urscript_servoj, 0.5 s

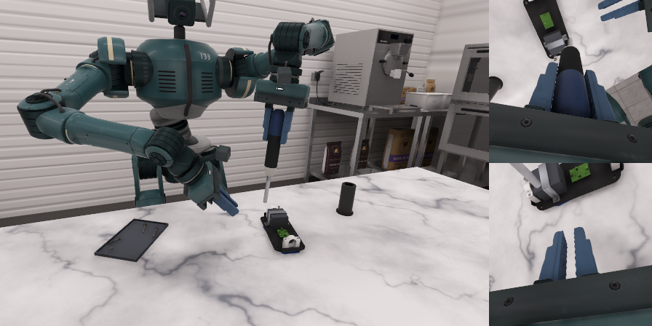R joints 68 28 -81 80 -78 53 -30, 517 6 79, 2 68 -73, 94 -26 -22, 11. L joints 114 26 -113 83 -63 78 4, 514 109 238, -1 -9 -100, -72 -69 7, 31. Torso joints 357. Base. Camera 1051 -213 373, -86 40 -31, 41 91 4
servoj([1.1813, 0.4875, -1.4214, 1.3937, -1.3600, 0.9170, -0.5248]) # right
rq_move(230) # right
servoj([1.9893, 0.4544, -1.9689, 1.4516, -1.1026, 1.3621, 0.0771]) # left
rq_move(184) # left
set_torso([0.357])
set_base([0.000, 0.000, 0.0000])

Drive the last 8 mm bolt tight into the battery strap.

servoj([1.3213, 0.6960, -1.5568, 1.5639, -1.4845, 1.1165, -0.0241]) # right
servoj([1.7969, 0.5660, -1.7922, 1.2427, -0.9504, 1.4073, -0.8057]) # left
rq_move(254) # left
set_torso([0.355])
